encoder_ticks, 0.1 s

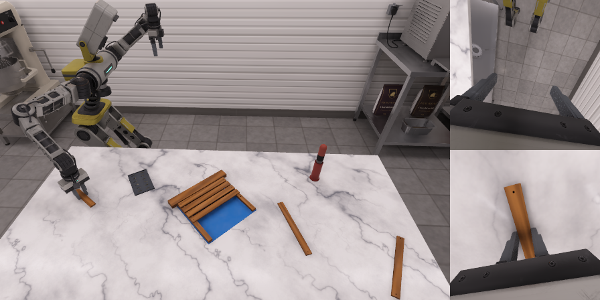R joints 79 116 -107 85 -82 64 2, 148 -656 17, 0 0 -100, -57 -82 0, 26. L joints 125 22 -81 80 121 -115 68, 395 83 418, 0 0 -100, 0 100 0, 110. Torso joints 340. Base. Camera 876 -1429 987, -5 76 -65, 100 6 -1
2947,3364,835,3019,1111,2779,2070,26,3467,2296,1122,2959,3421,740,2817,110,340,0,0,2048

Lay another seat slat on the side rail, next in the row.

2936,3379,884,3034,1108,2817,2057,23,3467,2296,1122,2959,3421,740,2817,110,340,0,0,2048
